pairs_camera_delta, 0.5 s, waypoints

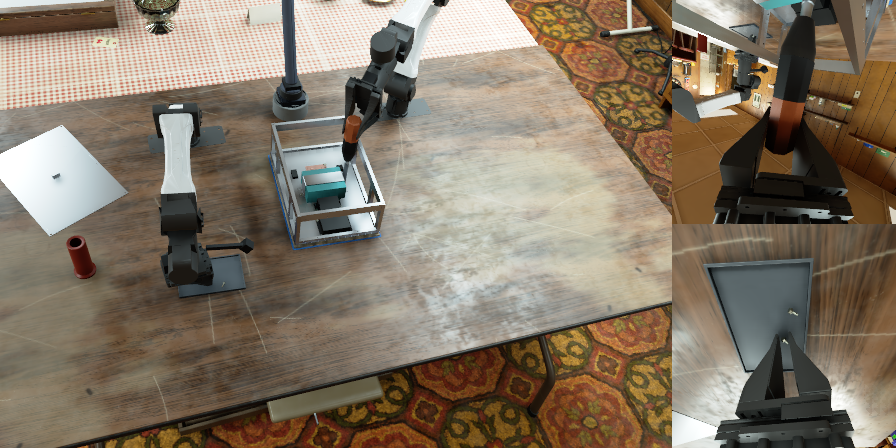R -287 125 1532, -9 62 78, 38 74 -55, 13. L 37 -216 1604, -44 84 -31, 90 40 -19, 34. Camera 2071, 9 -62 -78

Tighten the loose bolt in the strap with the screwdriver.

R: position x=+1 y=-4 z=-6 | L: position x=-1 y=-1 z=+0 rotation rx=-0.1 ry=+0.6 rz=+0.1 grip=-10
